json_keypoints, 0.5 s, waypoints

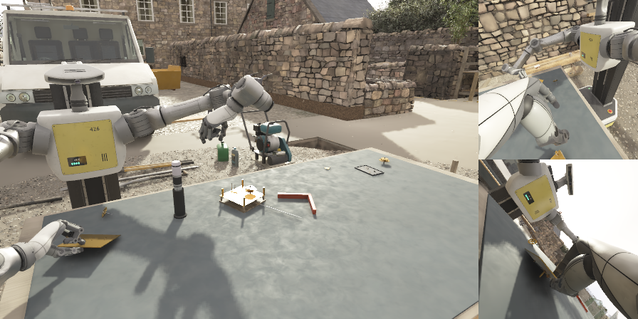R 628 -61 44, -29 67 -69, -66 39 65, 0, tips 16 37 134, 18 57 136, 7 47 80, -11 43 71. L 474 421 250, -40 4 -92, 1 100 4, 31, tips 13 -18 134, 16 -84 135, 7 -47 80, -11 -44 71. Base. Camera 1470 5 549, -83 44 -33, 47 88 -1
{"right": {"points": [662.7, -140.5, 126.6, 634.9, -64.4, 37.5, 621.7, -56.7, 50.4], "thumb": [16.3, 36.9, 134.3], "index": [18.0, 57.5, 136.2], "middle": [6.9, 47.0, 80.1], "ring": [-11.0, 43.3, 71.2]}, "left": {"points": [521.5, 416.5, 360.2, 474.2, 447.0, 251.1, 473.8, 395.6, 249.0], "thumb": [13.2, -17.6, 133.9], "index": [16.1, -83.6, 135.4], "middle": [6.7, -47.0, 80.0], "ring": [-11.0, -43.9, 71.3]}, "base": [0.0, 0.0, 0.000]}

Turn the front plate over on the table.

{"right": {"points": [662.8, -140.5, 126.4, 635.0, -64.4, 37.2, 621.8, -56.7, 50.2], "thumb": [18.3, 58.3, 126.3], "index": [21.0, 40.3, 127.9], "middle": [6.9, 47.1, 75.2], "ring": [-11.0, 43.3, 65.6]}, "left": {"points": [521.6, 416.4, 360.1, 474.3, 447.0, 251.1, 473.9, 395.7, 248.9], "thumb": [12.7, -17.6, 133.9], "index": [16.1, -83.4, 135.4], "middle": [6.7, -47.2, 80.1], "ring": [-11.1, -44.0, 70.5]}, "base": [0.0, -0.1, 0.000]}
